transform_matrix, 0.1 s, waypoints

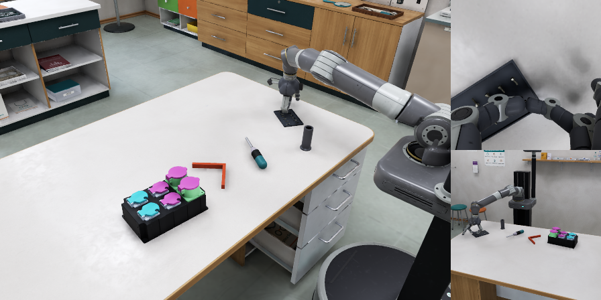R 746 -227 21, 5 -11 -99, 36 -92 12, 0, tips 0 -13 158, 30 105 171, 0 9 160, -30 106 171. Base. Camera -129 1197 915, 55 -61 -57, -74 -67 1
matrix: 0.931 0.363 0.046 0.746 0.366 -0.924 -0.110 -0.227 0.002 0.119 -0.993 0.021; gripper: 0.000; thumb: 0.000 -0.013 0.158; index: 0.030 0.105 0.171; middle: 0.000 0.009 0.160; ring: -0.030 0.106 0.171
base: 0.000 0.000 0.000

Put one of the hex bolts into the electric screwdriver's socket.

matrix: 0.820 0.569 0.062 0.754 0.572 -0.814 -0.095 -0.185 -0.004 0.113 -0.994 0.020; thumb: 0.000 -0.011 0.156; middle: 0.000 0.005 0.158; ring: -0.030 0.107 0.170
